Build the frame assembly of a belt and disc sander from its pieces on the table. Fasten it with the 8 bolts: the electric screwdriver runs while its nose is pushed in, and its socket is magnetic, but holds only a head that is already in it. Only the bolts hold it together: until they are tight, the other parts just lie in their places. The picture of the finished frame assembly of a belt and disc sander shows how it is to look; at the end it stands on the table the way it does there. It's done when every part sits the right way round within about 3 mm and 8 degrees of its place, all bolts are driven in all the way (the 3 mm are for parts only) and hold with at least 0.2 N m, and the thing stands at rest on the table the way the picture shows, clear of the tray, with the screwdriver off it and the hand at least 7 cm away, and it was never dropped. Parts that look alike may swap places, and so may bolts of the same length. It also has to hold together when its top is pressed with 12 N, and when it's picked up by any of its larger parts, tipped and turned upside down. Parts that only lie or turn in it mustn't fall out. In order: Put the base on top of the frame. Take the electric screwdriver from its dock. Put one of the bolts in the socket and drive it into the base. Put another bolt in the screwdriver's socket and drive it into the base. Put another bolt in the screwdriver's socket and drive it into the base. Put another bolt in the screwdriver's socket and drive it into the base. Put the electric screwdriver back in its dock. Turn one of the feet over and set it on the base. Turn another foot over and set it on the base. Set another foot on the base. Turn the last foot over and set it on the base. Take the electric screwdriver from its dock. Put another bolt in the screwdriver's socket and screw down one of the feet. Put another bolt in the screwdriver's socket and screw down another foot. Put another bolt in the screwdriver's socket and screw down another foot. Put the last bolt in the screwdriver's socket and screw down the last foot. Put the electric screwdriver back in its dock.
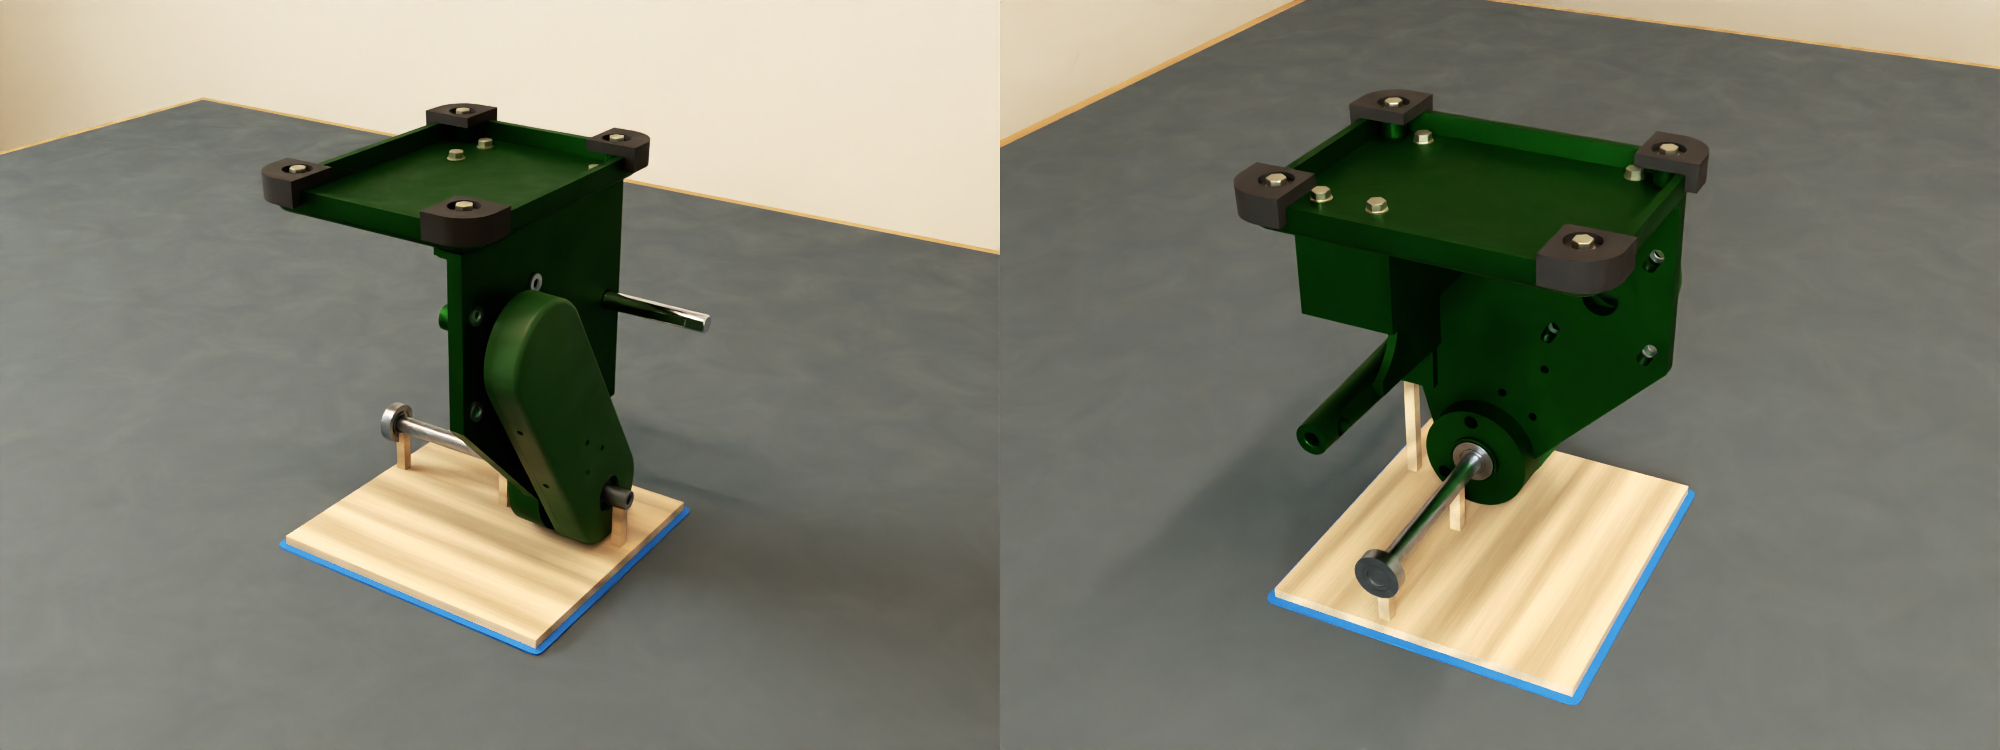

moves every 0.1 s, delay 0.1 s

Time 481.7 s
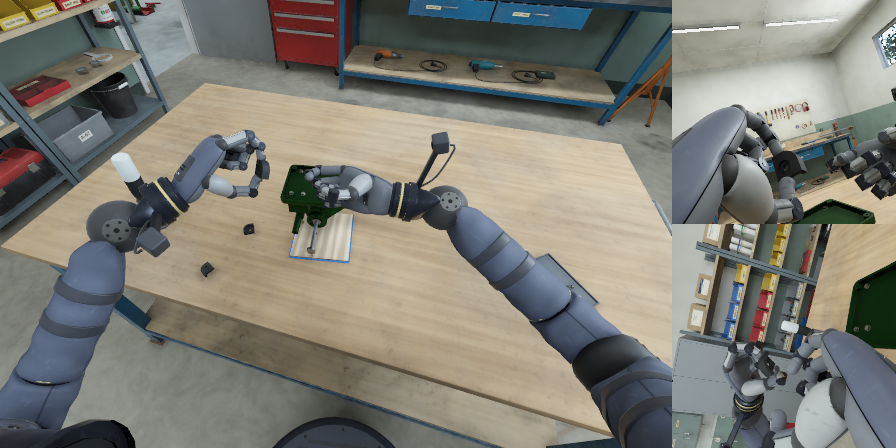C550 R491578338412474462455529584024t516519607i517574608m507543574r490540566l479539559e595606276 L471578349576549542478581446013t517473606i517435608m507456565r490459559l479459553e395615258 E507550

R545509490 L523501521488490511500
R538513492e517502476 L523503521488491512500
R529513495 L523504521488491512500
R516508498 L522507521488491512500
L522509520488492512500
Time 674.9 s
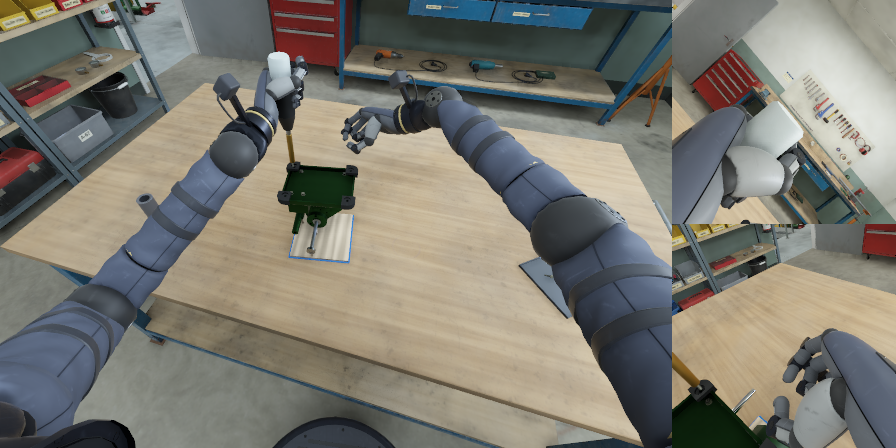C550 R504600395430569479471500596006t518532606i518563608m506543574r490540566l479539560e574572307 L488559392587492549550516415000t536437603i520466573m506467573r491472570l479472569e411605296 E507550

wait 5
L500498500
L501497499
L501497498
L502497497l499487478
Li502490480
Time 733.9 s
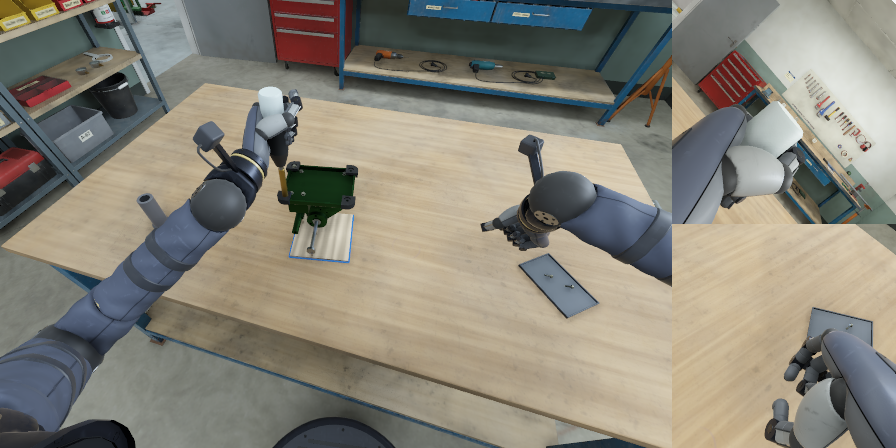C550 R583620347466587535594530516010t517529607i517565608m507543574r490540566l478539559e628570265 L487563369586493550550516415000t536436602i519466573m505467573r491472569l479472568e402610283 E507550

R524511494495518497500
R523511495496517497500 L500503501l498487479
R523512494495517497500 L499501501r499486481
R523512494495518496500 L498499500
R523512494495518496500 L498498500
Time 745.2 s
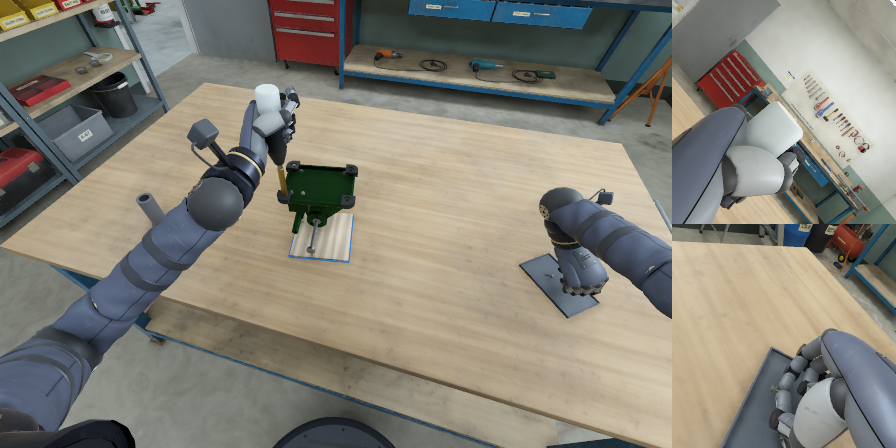C550 R636652335523597509538500408000t518537606i519551607m507544570r490540562l479539556e614582280 L486562368586492550550515415000t536435602i519466573m505467573r491472569l479472568e402610283 E507550

Rt501508496m500500497r500500497l500501498
Ri502492495m500500497l501501498
Rm500500497r500501497l500501498
Rm500500497l500501498 Lr499486481
Rr500501498 Li503490480
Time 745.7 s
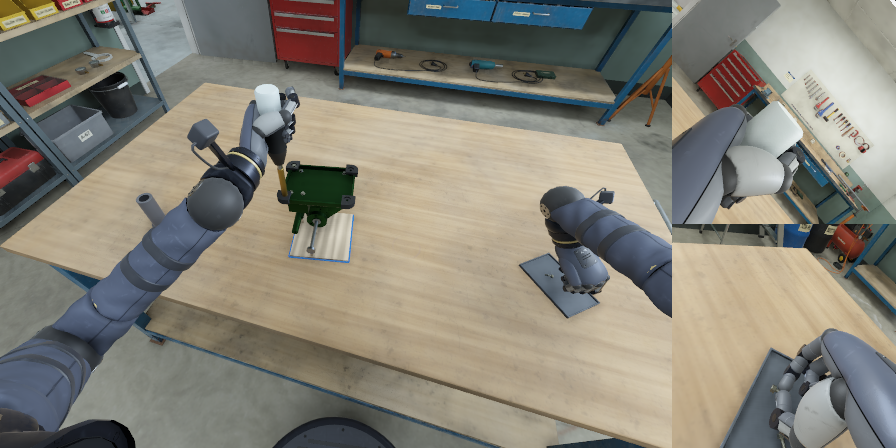C550 R636652335522597509538500408000t518538606i519551608m507544565r490541558l479541553e614582279 L486562368586492550550515415000t536435602i519466573m505467573r491472569l479472568e402610283 E507550

Rm500501498l500501498
Rr500501499
hold
Rr499501499
Rr499501499
Li502490480
Ll498487479
Rr500501500
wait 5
Lt498491494
hold
Rt500508496
hold
Lt497491495l499487478
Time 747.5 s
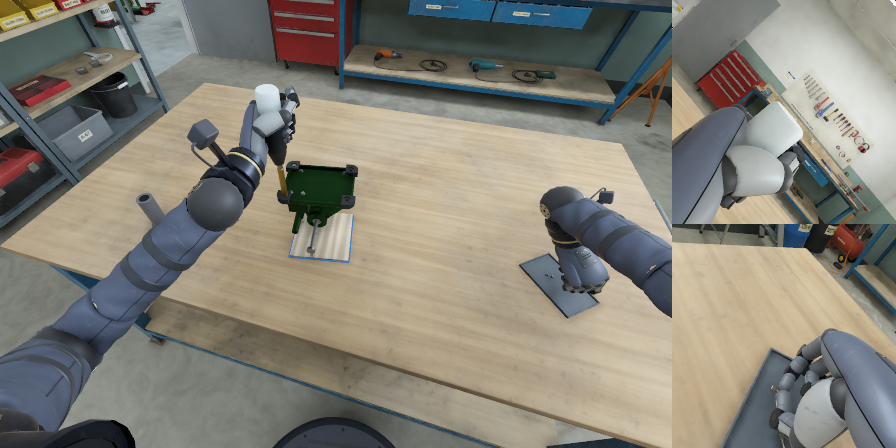C550 R636652335522597509538500408000t518538606i519551608m507545563r490543556l478542551e614582280 L486562368586492550550515415000t537435602i519466573m505467573r492472569l479472568e402610283 E507550

Lr498486482
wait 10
Ll498487479
hold
hold
hold
hold
hold
hold
hold
hold
Lr499486481
hold
Ll499487479
hold
hold
hold
Lr498486481
R499499500t501509495i502491494
R494492499503496502500t501514492i503487491 L500498500
R488486498507492505500t501514491i503486490 L500495500
R485485497510489506500t501515491 L500490498
R483488497510487507500 L501484498
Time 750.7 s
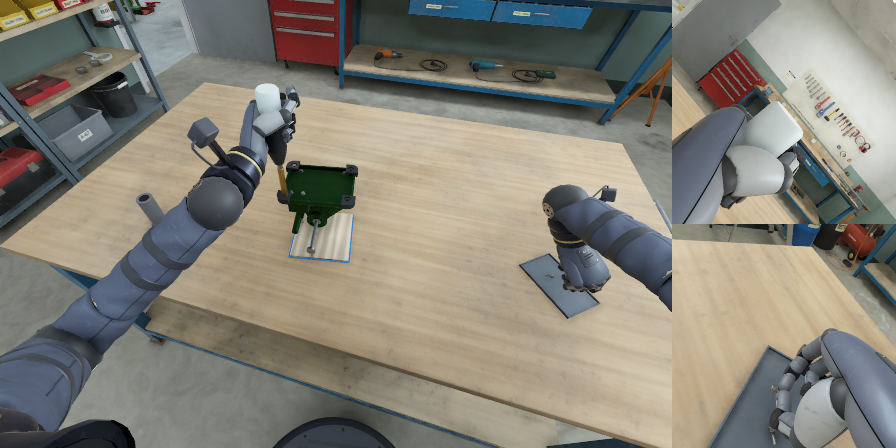C550 R633649335518597515544506410000t517538606i519551608m507545563r490543556l478542551e618580275 L486562369586492550550514415000t537436603i519466573m505467573r491472569l479472568e402609283 E507550

R482489497510487508500 L502480498500501501500e495485513
R482490498511487508500 L506477496500503501500
R482489498511487508500 L520479487500508501500
R481490498511487507500 L533482477499513501500e502486519
R482491498511487507500 L540486473499516501500
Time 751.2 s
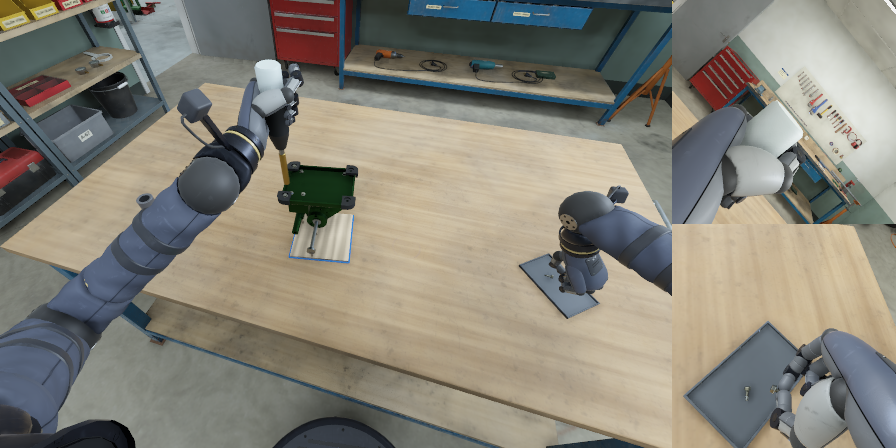C550 R622642335497592539563532429000t517538606i519551608m507545563r490543556l478542551e629575258 L493551364590492542543515411000t537436603i519466573m505467573r491472569l479472568e402603292 E507550

R482491498510487508500 L541490473500517501500
R482491499510487508500 L541492472500517501500e510490516
R482492500511487508500 L540494471500516501500
R482493499511487507500 L541497471500516501500e514492516
R481493499511487507500 L542500471500517500500
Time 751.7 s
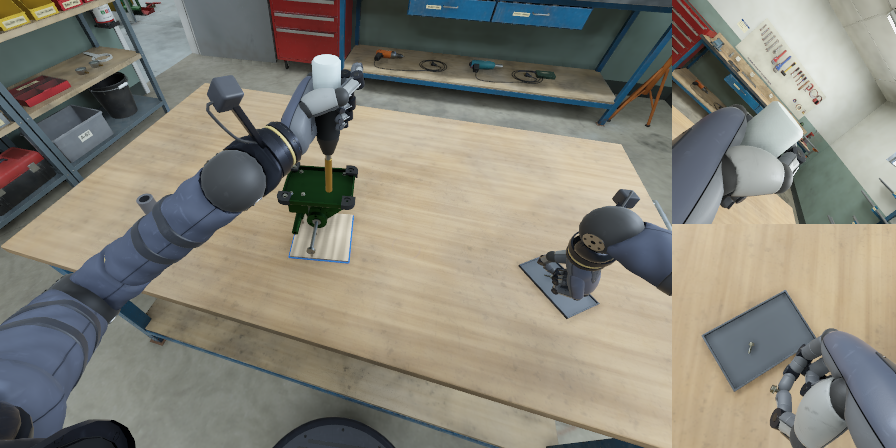C550 R612638335475582552571552452000t517538606i519551608m507545563r490543556l478542551e633572249 L513547350598492516517515403000t537436603i519466573m505467573r491472569l479472568e407600298 E507550

R481493500511487508500 L543500473500517500500
R481493500511487508500 L542501474500516501500e519490518
R482493500511487507500 L535502478500514501500l498487479
R481494499511486507500t502515491 L526501483500510501500
R480494500511486508500 L514500490500506501500
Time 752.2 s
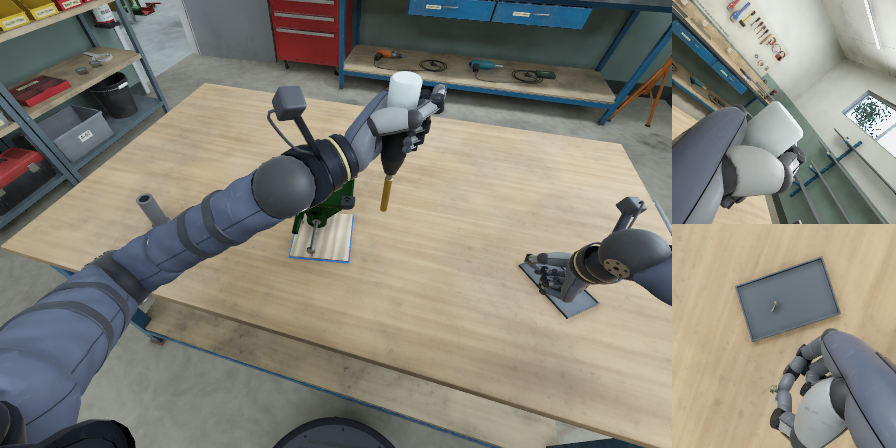C550 R599633335449563558570570486000t517538606i519551608m507545563r490543556l478542551e636566239 L537547333598491484485515402000t537436603i519466573m505467573r491472569l479472568e420597307 E507550

R480494500511487508500
R480494501511487507500
R480494501511487507500
R480494501511487507500
R480495500510487507500
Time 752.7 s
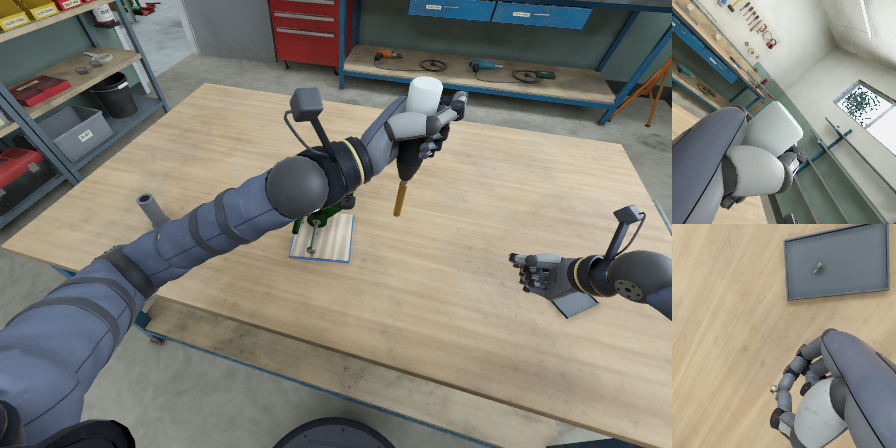C550 R588630336429544554561578516000t517538606i519551608m507545563r490543556l478542551e637565235 L540548331598491480482515403000t537436603i519466573m505467573r491472569l479472568e420597308 E507550

R480495501510487508500
R480495501511487508500
R480495501511487507500
R480494501511487507500
R480494502511487507500 Lt497490494
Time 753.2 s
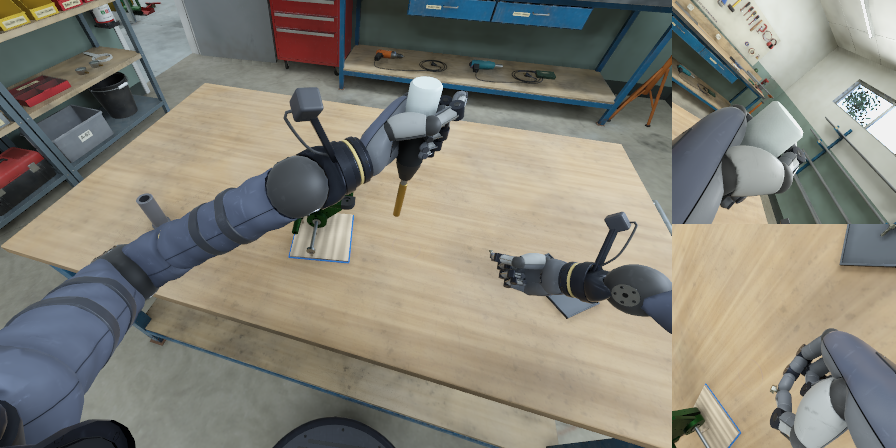C550 R576626336412523541542579545000t517538606i519551608m507545563r490543556l478542551e636567235 L540548331598491481482515403000t537436603i519466573m505467573r491472569l479472568e420597308 E507550

R479495502511486507500 Ll499487478
R479495502511486507500 Lr499486482
R479494501511487507500
R479493501512487507500 Lm500488483
R478493502512487507500 L500499499
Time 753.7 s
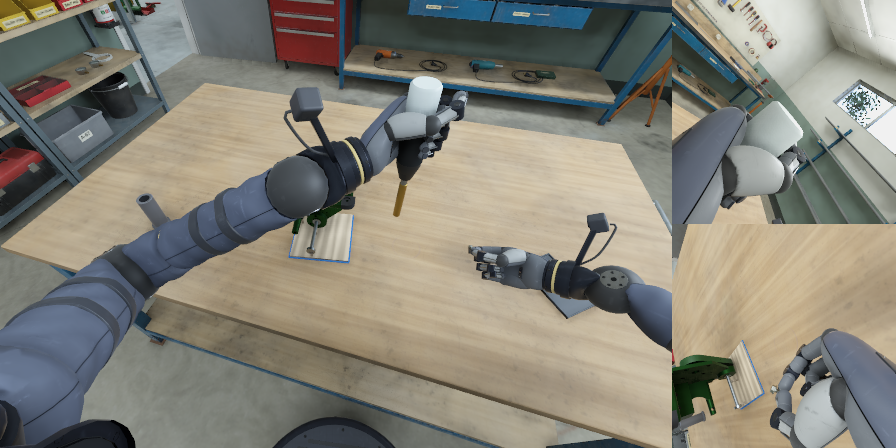C550 R563622336402502518514570570000t517538606i519551608m507545563r490543556l478542551e632582238 L540548331598491481482515403000t537436603i519466573m505467573r492472569l479472568e420597308 E507550

R478494502511487507500e487527510
R479494501511487507500
R479492501511487508500
R478493501511487508500
R478493501511487507500
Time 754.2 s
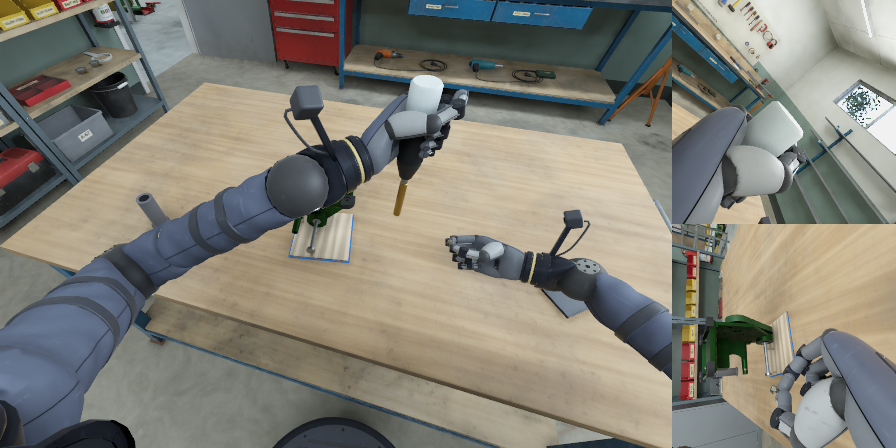C550 R553618336401488494489555583000t517538606i519551608m507545563r490543556l478542551e625593243 L540547331598491481482515403000t537436603i519466573m505467573r492472569l479472568e420596308 E507550

R478492501511487507500
R478492502511487507500
R479492502510487507500
R479491501511487507500e479509526
R478491501511487507500
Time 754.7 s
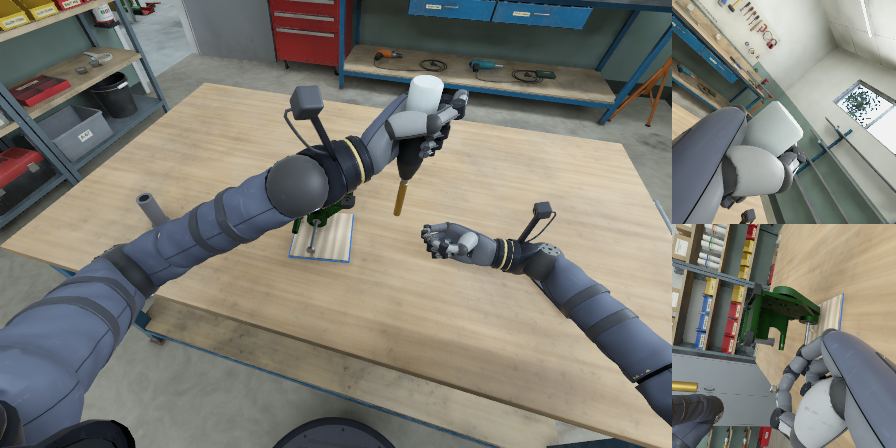C550 R541613336408479467461534586000t517538606i519551608m507545563r490543556l478542551e613604254 L540547331598491481482515403000t537436603i519466573m505467573r492472569l479472568e420597308 E507550

R478490501511487506500 Lm500488482l498487479
R478490501510487506500 Ll499487479
R478489501510487507500
R479488500510488507500
R482486498508491505500 Lr498486481l498487479
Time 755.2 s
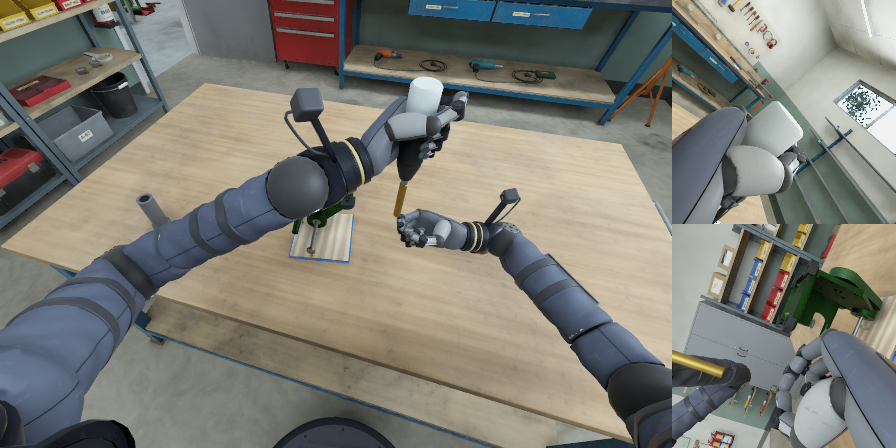C550 R528607336425477438435508576000t517538606i519551608m507545563r490543556l478542551e597608271 L540548331598491481482515403000t537436603i519466573m506467573r492472569l479472568e420597308 E507550

R486484495505494503500
R491485494503497501500 Lt497490493
R495488495
R498494498500500500500
hold
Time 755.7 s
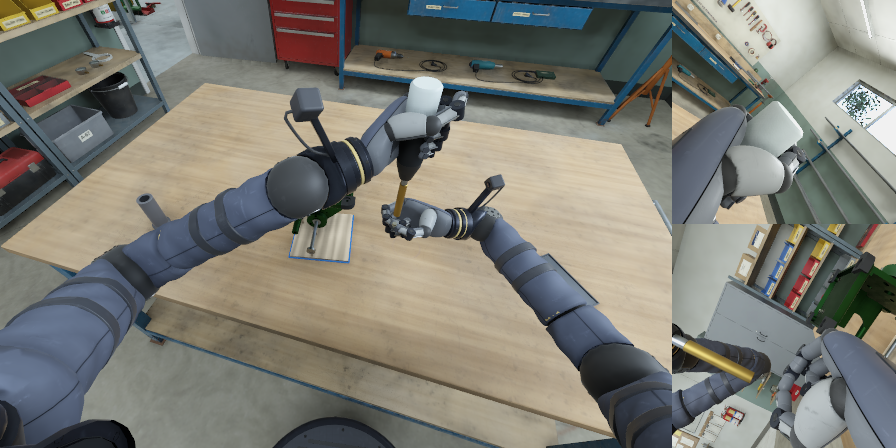C550 R523601334431479431429500571000t517538607i519551608m507545563r490543556l478542551e596608274 L540548331598491481482515403000t537435602i519466573m506467573r491472569l479472568e420597308 E507550

hold
hold
hold
Lt497491494i502490481
hold
Lt497491495
hold
hold
hold
hold
Ll499487478
hold
hold
Lr499486482
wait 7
Lr498486482
hold
Rt503515490 Ll498487479
hold
hold
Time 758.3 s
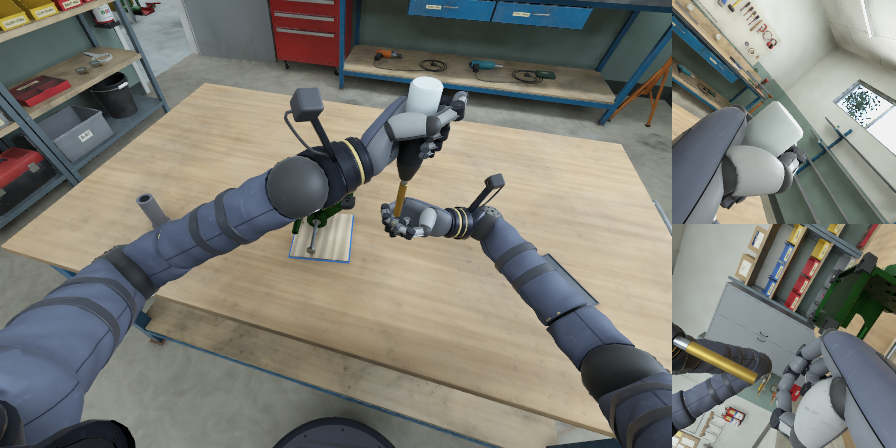C550 R523600334431479431429500571000t517538606i519551608m507545563r490543556l478542551e596608274 L540548331598491481482515403000t536436603i519466573m506467573r491472569l479472568e420597308 E507550

Ll499487479
Li503490480
R500499499
R500495500
R500492501
R500492501
R500493500
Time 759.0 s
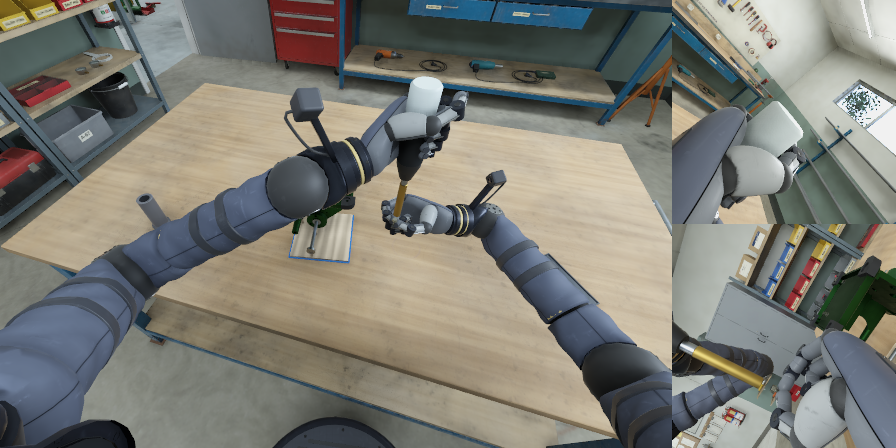C550 R523598334431479431429500571000t517538606i519551608m507545563r490543556l478542551e596607274 L540548331598491481482515403000t537436603i520466573m506467573r491472569l479472568e420597308 E507550

R500493499
R500495499
R500497500 Li502490480
R500498500
hold
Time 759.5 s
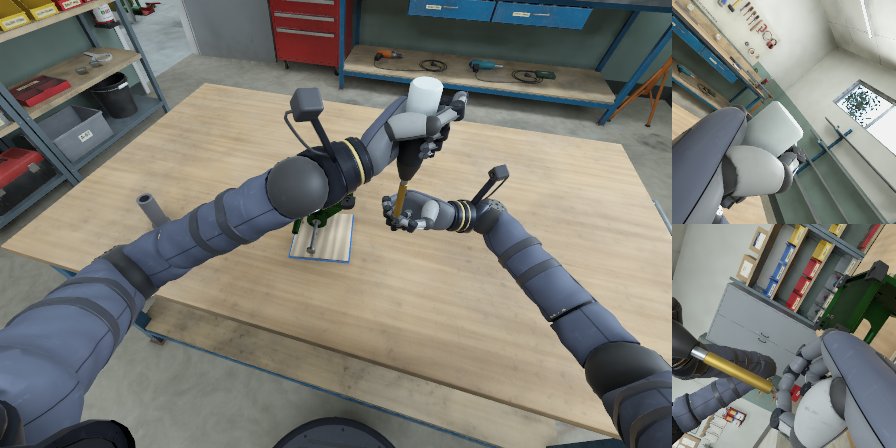C550 R523596334431479431429500571000t518538607i519551608m507545563r490543556l478542551e597607274 L540548331598491481482515403000t536436603i519466573m506467573r491472569l479472568e420597308 E507550

R499499499
hold
R500498498
Ri503487491
R501498500
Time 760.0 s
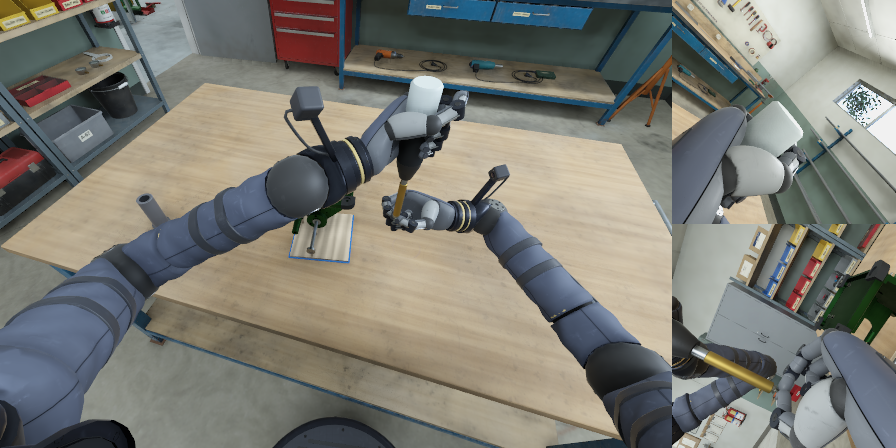C550 R523595334431479431429500571000t518538607i519551608m507545563r490543556l478542551e597607274 L540547331598492481482515403000t536436603i519466573m506467573r491472569l479472568e420596308 E507550

hold
R500498501 Ll498487479
hold
R499499499 Lr499486481
R499499499
hold
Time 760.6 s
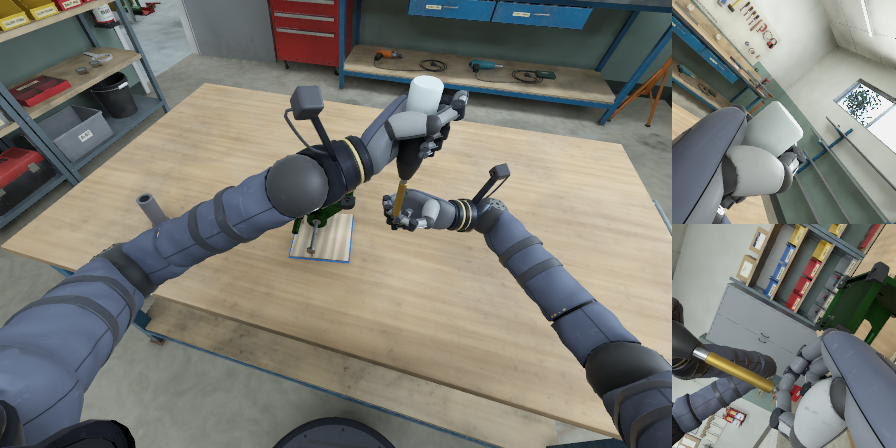C550 R523595334431479431429500571000t518538607i519551608m507545563r490543556l478542551e597607274 L540548331598492481482515403000t536436603i519466573m506467573r491472569l479472568e420596308 E507550

Lt498490494
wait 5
R499499500 Lt497490493
R498498500500500501500 Ll499487478
R498498500
R498498500
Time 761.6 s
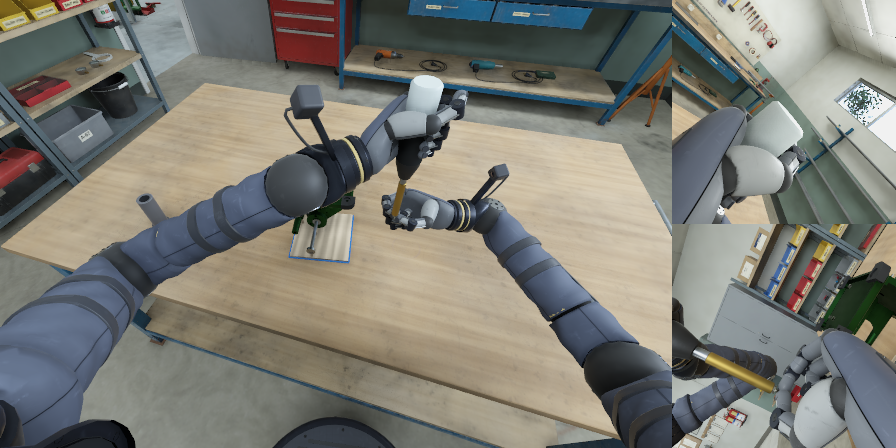C550 R523595334431478431429499571000t518538607i519551608m507545563r490543556l478542551e596607274 L540548331598493481482515403000t537435602i519466573m506467573r492472569l479472568e420596308 E507550

R498498499
R499499498 Lr498486482
R500499498 Lm499488482
R501499499
hold
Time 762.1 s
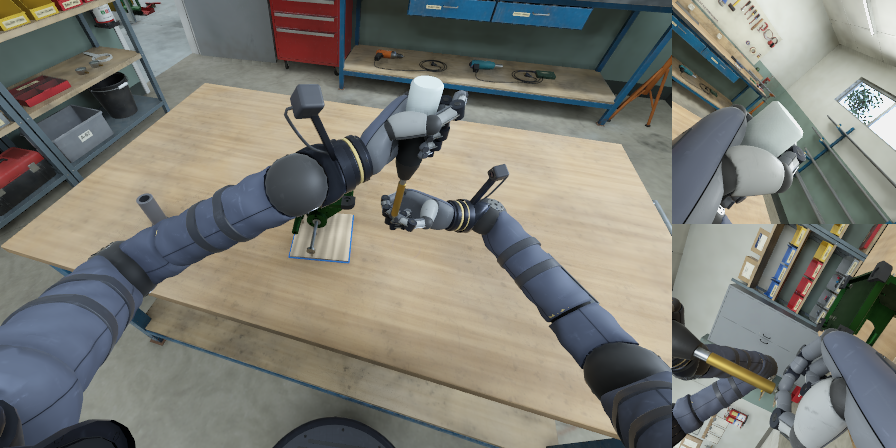C550 R523595334431478431429499571000t518538607i519551608m507545563r490543556l478542551e596607274 L540548331598493481482515403000t537435602i519466573m505467573r491472569l479472568e420596308 E507550

R500498501 Lt497491494
Lm500488482l498487479
R499499499
Lt497491495
R499499499
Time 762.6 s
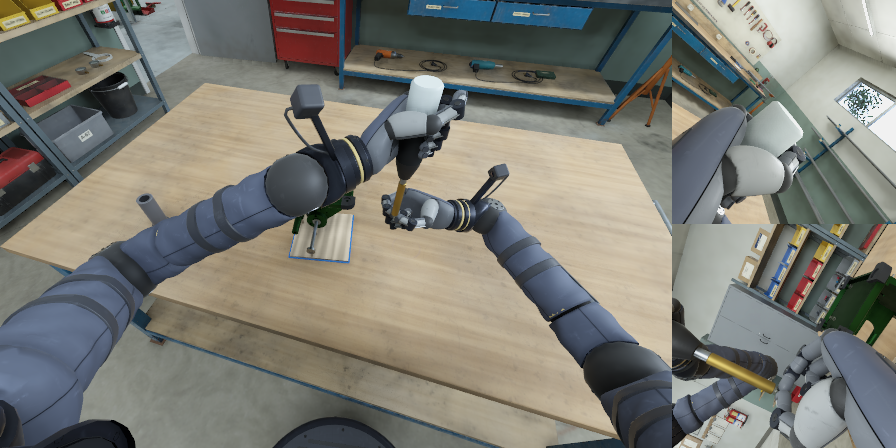C550 R523595334431478431429499571000t518538607i519551608m507545563r490543556l478542551e596607274 L540548331598493481482515403000t537435602i519466573m505467573r491472569l479472568e420596308 E507550

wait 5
Ll499487479
Lm500488482
R500498499500502500500e505499498 L501500500500498499500
R501499499500508500500 L501500502500492499500
R502499498500513499500 L502500504500487499500
R502499497500515499500 L502499505500485499500
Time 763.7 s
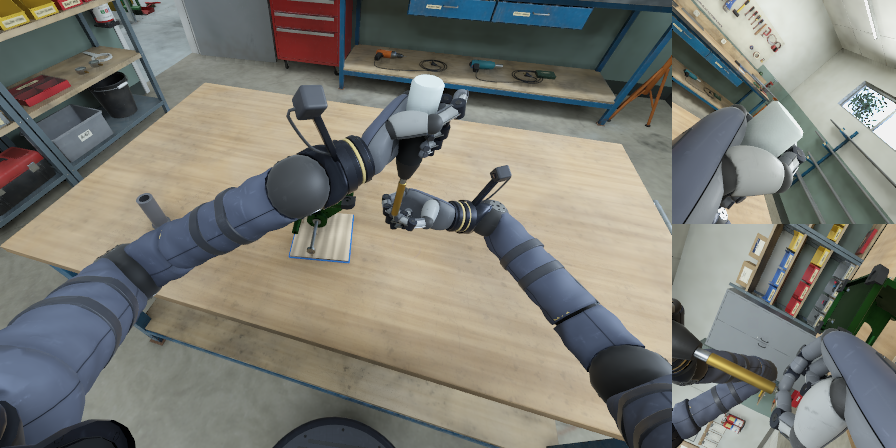C550 R523594334426478437435499576000t518538607i519551608m507545563r490543556l478542551e600608269 L540548332599493488490515402000t537435602i519466573m505467573r491472569l479472568e425601306 E507550

R502500497500516500500 L500498505500484499500
R501500498500516500500 L499499506500484499500e527517490
R501500498500515500500 L499499506500484500500
R501500499500515500500 L499499505501484500500
R501500499500516500500 L499498505501484500500e526509492
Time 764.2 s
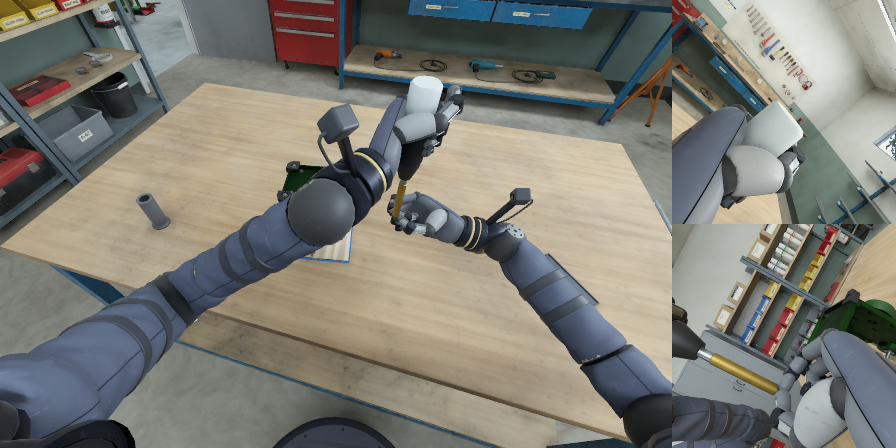C550 R523594334412478459458500591000t518538607i519551608m507545563r490543556l478542551e604611258 L540548337599492515516514402000t537435602i519466573m505467573r491472569l479472568e436608302 E507550

R500500498500516500500 L498498505500484500500
R500500498500515500500e505503479 L497498505500484500500
R500500498500515500500 L498499505500484501500
R500500498500514500500 L498499504500486501500
R501499499500508500500 L499499502500492500500
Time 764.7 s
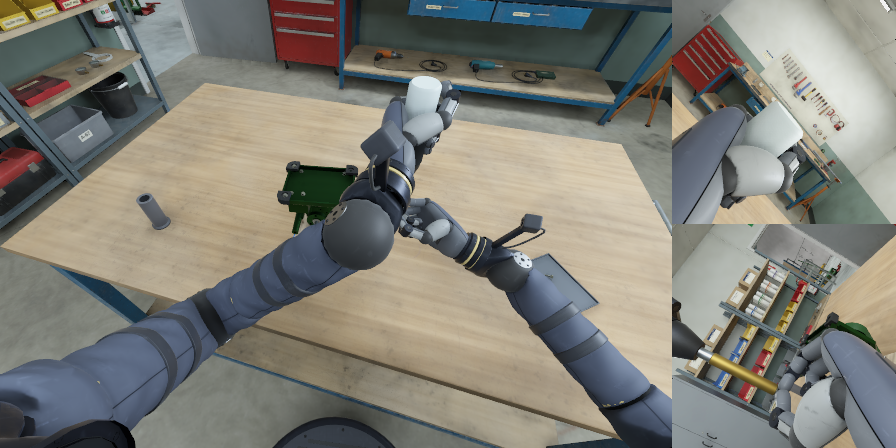C550 R523594335403479486486499599000t518538606i519551608m507545563r490543556l478542551e607613246 L538547341590492543544515412000t537435602i519466573m505467573r491472569l479472568e450613297 E507550

Rt501515489 Li502490481m501488482
hold
hold
hold
Lm500488482
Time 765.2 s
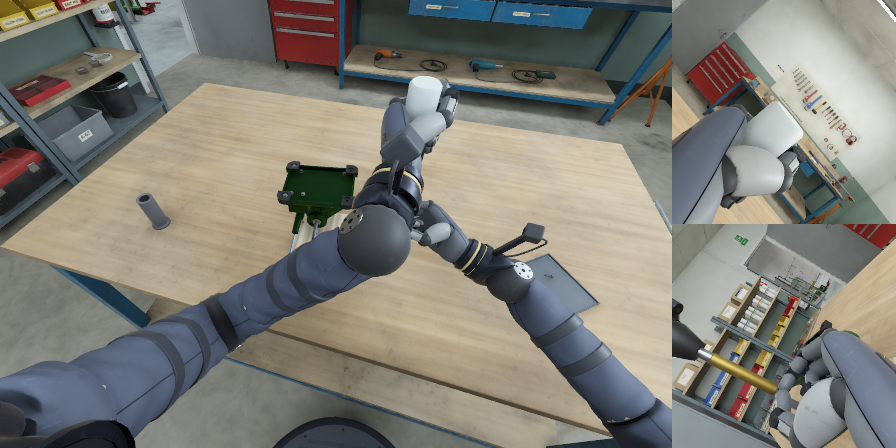C550 R523594335403479493493500600000t518538606i519551608m507545563r490543556l478542551e607614243 L538547342586491549550515415000t537435602i519466573m506467573r491472569l479472568e453614296 E507550

Lr499486482
hold
hold
Ll498487479
hold
hold
hold
Lm500488483
hold
Lm499488483
hold
Ll499487479
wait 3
R500500500t501513491i503489492 Lr498486482
Rt500506497i501495497
Rt500499500i500501500 Lm500488483
Rt500498500i500502500
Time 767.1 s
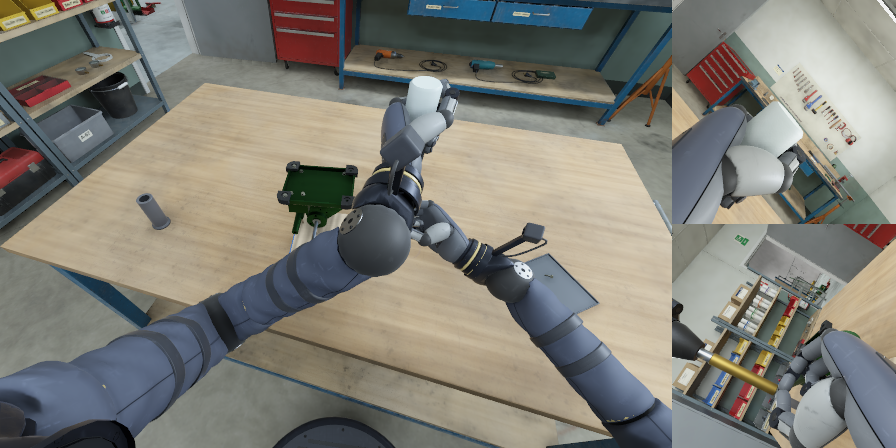C550 R523594335403479493493499600000t518538607i519551608m507545563r490543556l478542551e607614243 L538547342586491549550515415000t537435602i519466573m505467573r491472569l479472568e453614296 E507550

Rt500496500i499503500
Rt500495500i499504500
Rt500493500i499509500m500499504r500498503l500499503 Ll498487479
Rt500495500i499508500r500497504
Rt499499500m500500506r500498506l501498506
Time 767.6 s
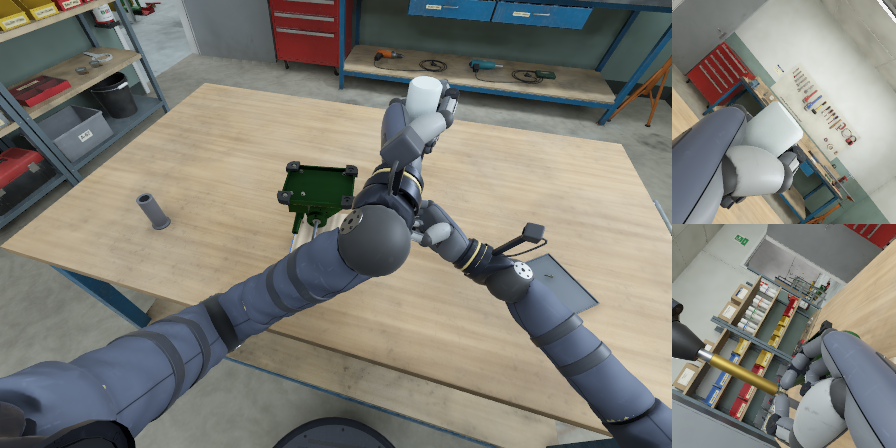C550 R523594335403479493493500600006t518531606i518560608m507544566r490541559l478541553e607614243 L538547342586491549550515415000t537435602i519466573m505467573r491472569l479472568e453614296 E507550

Rm499500506r500500504l500499504 Li503490480
Rt500502500m499500506r500500503l500500503 Ll499487479
Rt500501500m500500502r500500502l500500502 Lm501488483
Rm500500502r500500502
R502502499m500500502r500500502
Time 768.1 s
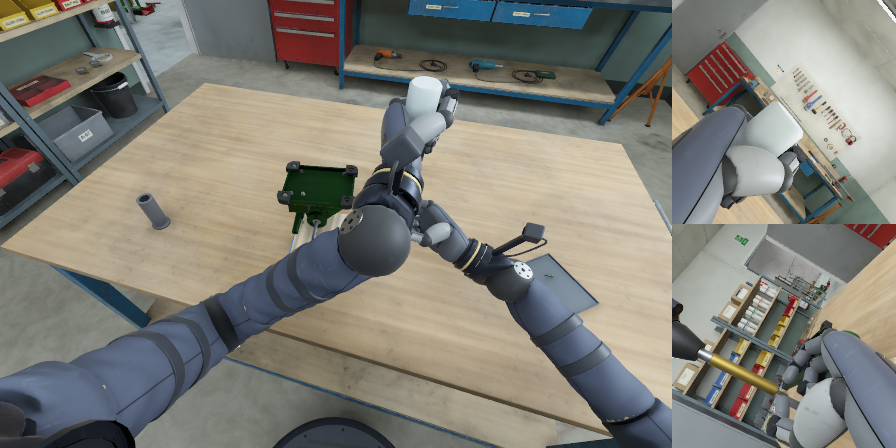C550 R523594335403479493493500600006t517532606i518562608m506544572r490541564l478540558e607614243 L538547342586491549550515415000t537435602i520466573m506467573r491472569l479472568e453614296 E507550

R504506499r500500502l500500501
R509512500 L496499503500501501500
R513517502t500499500i500501500 L491500509500503501500m500488483e485496508
R510517506500498496500l501499501 L481500521499506501500
R504514512502497490500 L470500533499509501500i502490480e450488513
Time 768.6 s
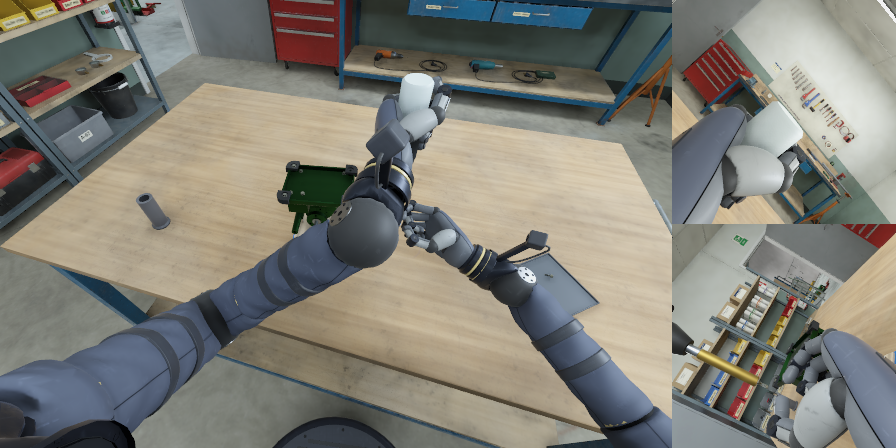C550 R527600336402479493493500600006t517532606i518563608m506543574r490540566l478540559e605615241 L535547345588491546547515413000t537435602i520466573m506467573r491472569l479472568e450613297 E507550

R499511517503496487500 L465504539500511501500
R496509519503495485500 L464509538500511501500
R495507519503495484500 L474513526500508501500
R495506519503495484500 L487516512500504501500m499488483r499486482e475497494
R494505519503495484500 L496516503
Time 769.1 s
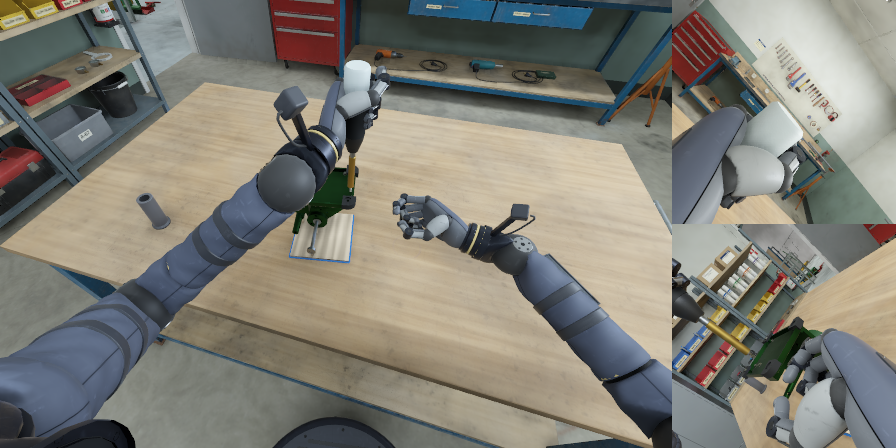C550 R526607346402509482482498598007t517531606i518563608m506543574r490540566l479539560e609607257 L520554362595492531532515406000t537435602i519466573m506467572r491472569l479472568e422608298 E507550

R493504520502495484500 L499511500
R492503520502495484500e501477532 L499505500
R491503520503496484500 Lm500488483
R492502517503496486500 L500500500
R494501513502497488500
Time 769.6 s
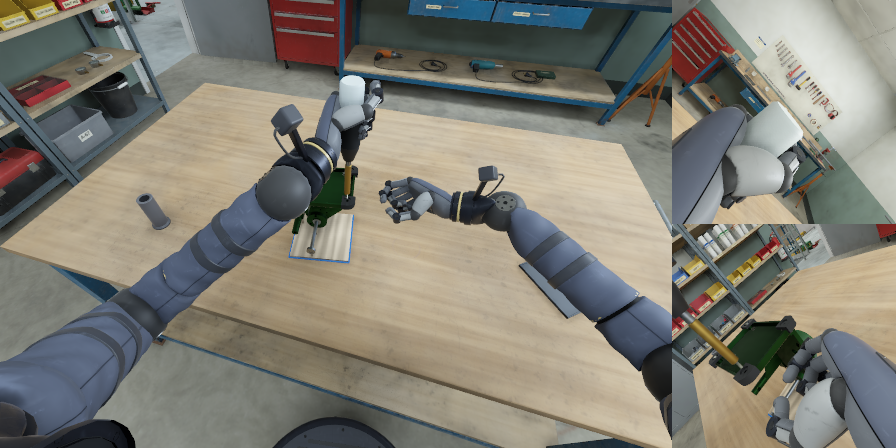C550 R522611356410535475473499596007t517531606i518563608m506543574r490540566l479539560e609598271 L519557362595492531532515406000t537435602i519466573m505467572r491472569l479472568e421610296 E507550

R497501508502498493500
hold
hold
Ll498487479
Lt497490494
Lr498486482
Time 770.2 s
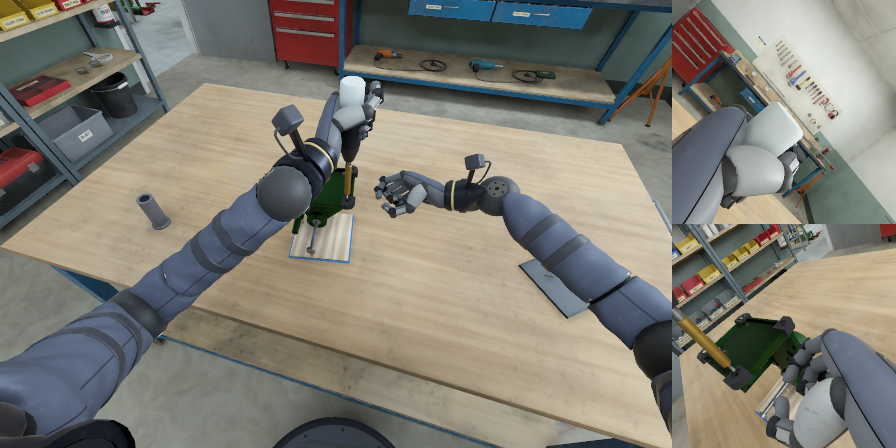C550 R521611359414543474471500596007t517531606i518563608m506543574r490540566l479539560e607595277 L520558362595492531532515406000t537435603i519466573m505467572r491472569l479472568e421610296 E507550

hold
hold
Ll499487479
Li502490481
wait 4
Lt496490493
hold
hold
Lr499486482
hold
hold
Lt497491494m500488483
hold
hold
hold
Ll498487479
hold
hold
Lt498491495
hold
Ll499487479
Li503490480r498486482
Lt497491494
L501500498
L502503497
L502503497
hold
L500501499
L500502500
